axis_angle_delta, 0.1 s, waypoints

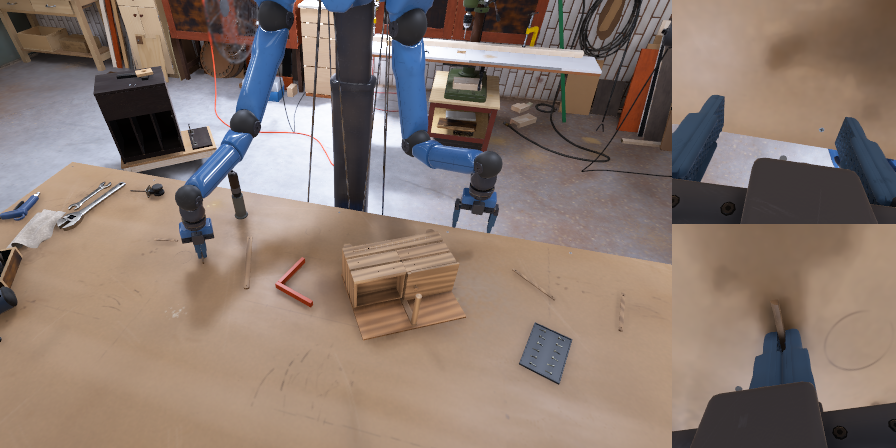R 639 -311 13, 3 -5 -100, 57 -82 6, 5. L 374 511 98, 1 1 -100, 0 -100 -1, 94. Base. Camera 1397 368 948, -72 -21 -67, -27 96 -1

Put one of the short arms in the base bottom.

right position: 0.0 0.3 2.1; rotation: -0.48 -0.32 -0.82 0.5; gripper: 0.6
left position: 1.8 -1.8 0.9; rotation: 0.16 -0.68 -0.72 5.8
